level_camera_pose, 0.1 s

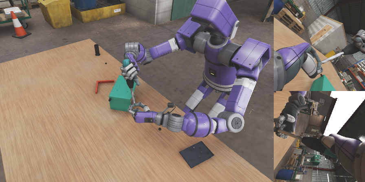R -74 472 634, -64 27 -72, 67 -27 -69, 0, tips 64 97 78, 21 40 88, 5 33 80, -11 26 64. L -22 629 635, -52 5 85, 85 0 52, 0, tips 18 -39 106, 19 -51 108, 7 -45 63, -10 -43 56. Base. Camera 845, 0 65 76, 100 0 0
R482618408436527428567473431000t500500500i500500500m500500500r500500500 L495657409448505585585500552000t500500500i500500500m500500500r500500500 B500500500

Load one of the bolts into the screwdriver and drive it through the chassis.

R482618407443523421574473439000t501499501i500499492m500501492r500503493 L494657409448505585585500552000t502496499i501505497
